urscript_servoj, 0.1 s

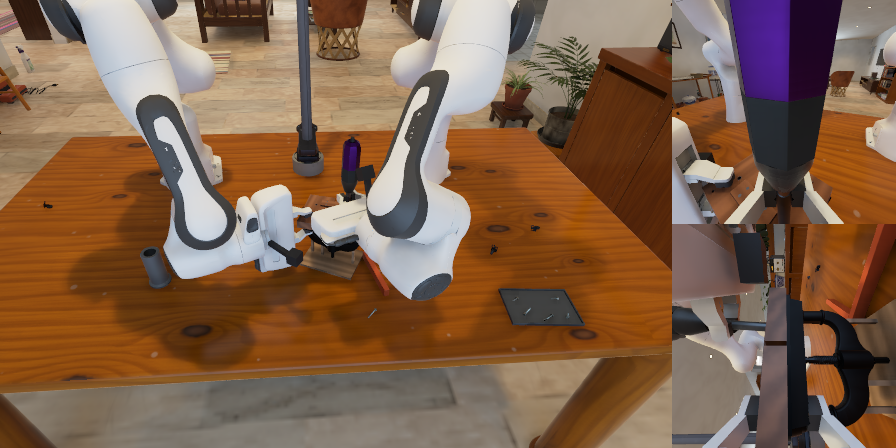R joints 1 37 18 124 79 82 -69, 445 -8 133, -40 92 0, 0 0 -100, 34. L joints 7 43 11 96 42 117 33, 458 80 202, -93 -38 -3, -38 93 1, 11. Camera 1118 3 669, -78 6 -63, 7 100 1
servoj([0.0218, 0.6424, 0.3156, 2.1696, 1.3856, 1.4387, -1.1959]) # right
rq_move(148) # right
servoj([0.1136, 0.7492, 0.1985, 1.6698, 0.7287, 2.0440, 0.5765]) # left
rq_move(220) # left

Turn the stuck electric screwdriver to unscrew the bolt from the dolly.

servoj([0.0205, 0.6400, 0.3137, 2.1708, 1.3838, 1.4371, -1.1945]) # right
rq_move(255) # right
servoj([0.1103, 0.7445, 0.1967, 1.6780, 0.7326, 2.0397, 0.5748]) # left
rq_move(253) # left
